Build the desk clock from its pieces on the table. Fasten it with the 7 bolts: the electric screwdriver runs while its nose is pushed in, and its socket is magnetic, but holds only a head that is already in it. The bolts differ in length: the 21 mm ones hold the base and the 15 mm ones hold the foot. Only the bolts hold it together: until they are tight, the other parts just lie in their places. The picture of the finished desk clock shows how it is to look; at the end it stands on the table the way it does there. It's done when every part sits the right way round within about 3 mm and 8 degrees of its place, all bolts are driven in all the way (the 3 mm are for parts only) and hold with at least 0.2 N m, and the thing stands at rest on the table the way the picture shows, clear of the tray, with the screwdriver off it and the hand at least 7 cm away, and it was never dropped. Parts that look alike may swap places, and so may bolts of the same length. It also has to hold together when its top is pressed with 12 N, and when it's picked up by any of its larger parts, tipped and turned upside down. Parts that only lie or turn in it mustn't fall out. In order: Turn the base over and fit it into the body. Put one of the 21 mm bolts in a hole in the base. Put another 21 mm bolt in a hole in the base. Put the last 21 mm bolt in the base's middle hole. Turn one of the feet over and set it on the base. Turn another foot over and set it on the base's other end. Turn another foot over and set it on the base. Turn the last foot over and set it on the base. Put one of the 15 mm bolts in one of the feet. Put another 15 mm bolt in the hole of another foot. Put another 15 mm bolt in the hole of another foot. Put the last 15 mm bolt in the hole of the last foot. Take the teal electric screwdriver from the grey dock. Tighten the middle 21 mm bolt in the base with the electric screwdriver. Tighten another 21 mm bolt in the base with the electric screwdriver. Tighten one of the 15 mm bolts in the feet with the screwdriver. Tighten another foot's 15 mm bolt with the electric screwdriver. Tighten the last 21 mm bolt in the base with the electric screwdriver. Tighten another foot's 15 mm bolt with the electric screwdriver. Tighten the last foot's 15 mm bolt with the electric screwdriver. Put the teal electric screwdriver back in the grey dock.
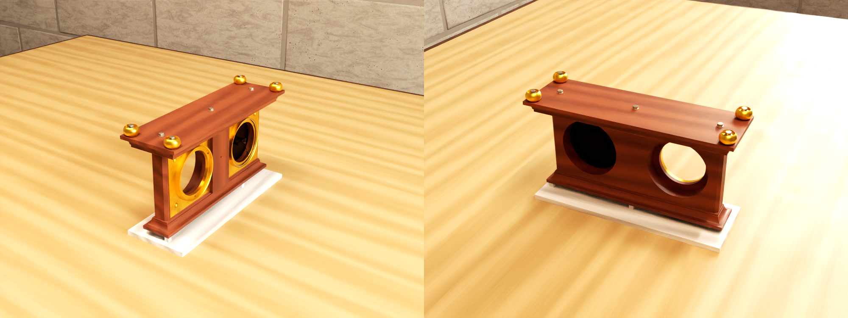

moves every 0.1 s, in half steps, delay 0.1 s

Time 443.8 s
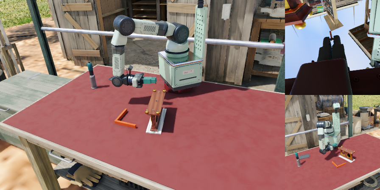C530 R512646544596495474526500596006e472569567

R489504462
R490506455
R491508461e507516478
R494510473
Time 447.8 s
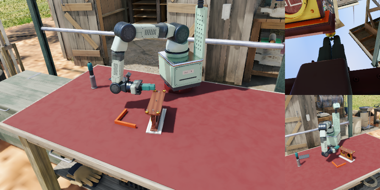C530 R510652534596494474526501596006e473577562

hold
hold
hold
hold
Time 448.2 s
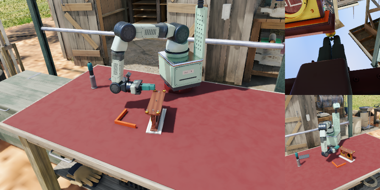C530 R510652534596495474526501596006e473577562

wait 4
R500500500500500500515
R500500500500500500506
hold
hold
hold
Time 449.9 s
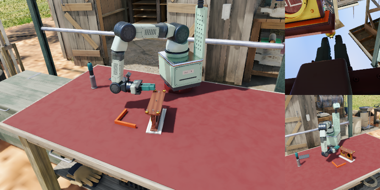C530 R510652534596494474526501596012e473577562

hold
hold
hold
hold
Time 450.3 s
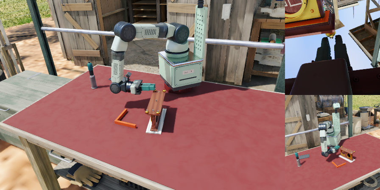C530 R510652534596494474526501596012e473577562

hold
hold
hold
hold
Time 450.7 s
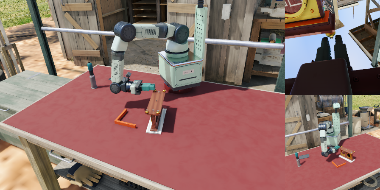C530 R510652534596494474526501596012e473577562

hold
hold
hold
hold
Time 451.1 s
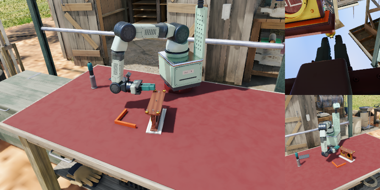C530 R510652534596494474526501596012e473577562

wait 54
R500498500
R500492500
R498486500
R495484503500500502504
R479488509502500508500
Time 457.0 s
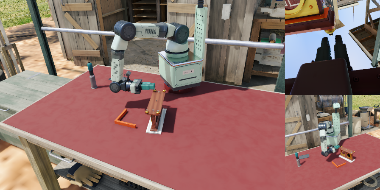C530 R509650534596495474526501596012e473575562

R465494516503500514500
R447504527505500519500
R431516539508498525500
R421524549509498529500
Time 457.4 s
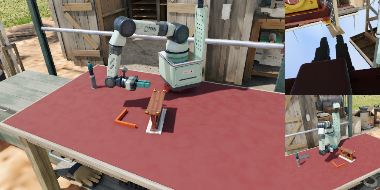C530 R501649539596506474526501597016e473571565

R421528557509498531506
R423530565507500531500
R426530569507500531505e493492522
R429530574507498531500
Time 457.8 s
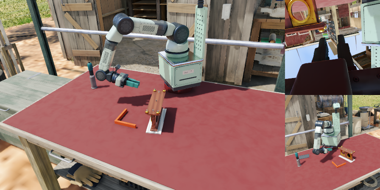C530 R484655551593529475525501597022e471568571

R434530577509498531500
R438530584510498533500
R442530587508498533503
R446530593508498533500
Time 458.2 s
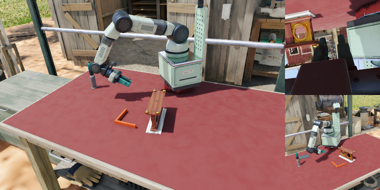C530 R470662568583551479524501597021e469566576

R452528595507498531505
R460528600507498531500
R466530600509500531500
R472530607510500533500e499482533
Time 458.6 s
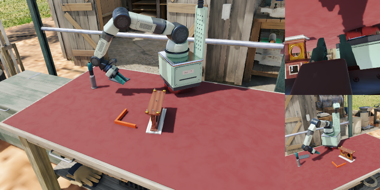C530 R461668589570569483523501597026e468563584

R478528606508498533504
R482526609508498533500
R491526609507498531500
R498528613507498531500
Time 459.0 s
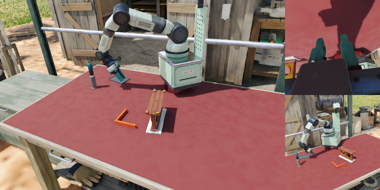C530 R456674612552585488522501598030e468559593

R503530610507498531503
R509530601509498529500
R512528586508500525500
R510524559504500518500
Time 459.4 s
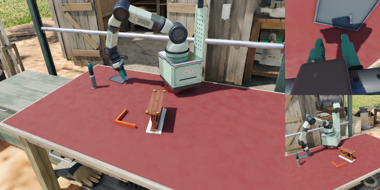C530 R457680634533594493521500598033e468556606

R507520537503500512500
R505516519e499506513
R504510507500500502504
hold
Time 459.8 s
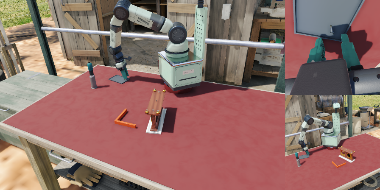C530 R459684641526596494521500598033e468556614

hold
hold
R500500500500500500497
hold
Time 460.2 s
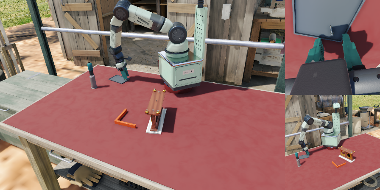C530 R459685641526596494521500598037e468556614

hold
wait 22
R500502500500500500489
R500506500
R500508500500502500478
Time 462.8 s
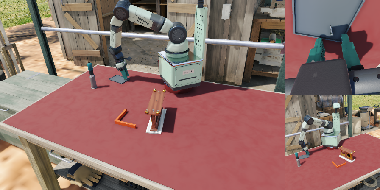C530 R459685641526596494521500598033e468556614

R500510500500504500500
R500512500
R500512500
R500510500
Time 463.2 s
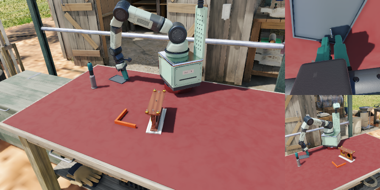C530 R459687641526596494523500597011e467558615

R500506500
R500506500
R500506500
hold
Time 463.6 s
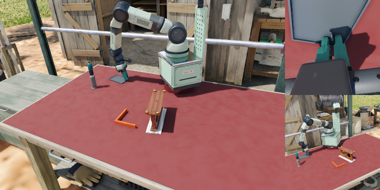C530 R459688641526596494522500597011e467559615

R500500500
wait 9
R500500500500500500489
hold
hold
hold
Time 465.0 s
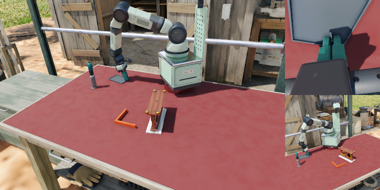C530 R459689641525596494522500597006e467560615

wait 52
R500496502
R500490500
R500480498
R498470490500496498500
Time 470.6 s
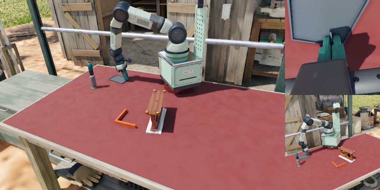C530 R459688641525597494522500597006e467559615

R497456478499488494500
R498442464498482490500
R497428451499476486500
R498420439498470484500
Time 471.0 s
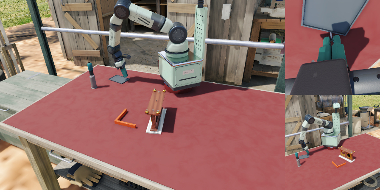C530 R459679637529596495515501599006e470553609

R501416432500468482500
R502412430502466481500
R503408425502464481500
R506412429502466481500
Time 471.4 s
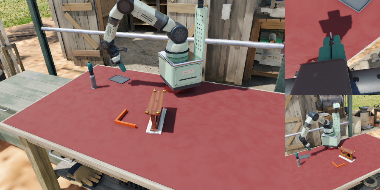C530 R458661623541591503492500600006e477543595

R510416428504464481500
R514424427506462480500e543474439
R520436417509456477500
R526452410511452475500
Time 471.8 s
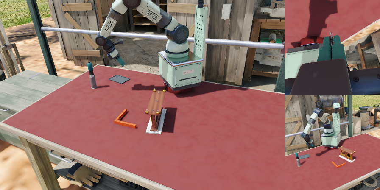C530 R460643608550585517466500594006e486535582

R535472404514446474500
R544488399519442475500
R553498401523438476500
R558502406524438478500
